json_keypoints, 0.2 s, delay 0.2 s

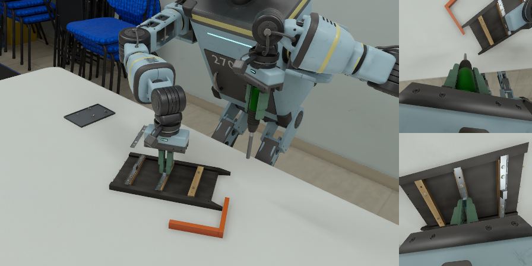R 541 84 801, 0 0 -100, 47 -88 0, 7. L 431 269 1012, 0 0 -100, -33 -94 0, 31. Base. Camera 1243 707 1461, -70 -51 -50, -63 77 8
{"right": {"points": [541.4, 84.3, 920.5, 534.5, 96.5, 800.6, 547.4, 72.2, 800.5]}, "left": {"points": [431.3, 269.3, 1131.7, 422.5, 245.0, 1011.8, 439.4, 293.3, 1011.7]}, "base": [0.0, 0.0, 0.000]}

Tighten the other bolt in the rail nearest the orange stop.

{"right": {"points": [541.4, 84.5, 920.4, 534.5, 97.0, 800.5, 547.5, 72.6, 800.4]}, "left": {"points": [431.1, 269.3, 1132.5, 427.6, 259.8, 1012.6, 434.2, 278.7, 1012.5]}}
